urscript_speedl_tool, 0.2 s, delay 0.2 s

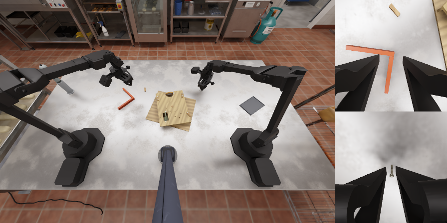R 252 621 551, 0 100 0, -61 0 -79, 12. L -239 506 491, 11 98 13, 77 0 -64, 30. Head 0 60. Camera 1412, 0 87 50, 100 0 0

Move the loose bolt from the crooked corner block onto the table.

speedl(in_tool([-0.004, 0.006, 0.001, 0.01, 0.00, 0.14]), a=5) # right
rq_move(206) # right
speedl(in_tool([0.000, 0.000, 0.000, 0.00, 0.00, 0.00]), a=5) # left
rq_move(139) # left
set_head([0.00, 0.00])
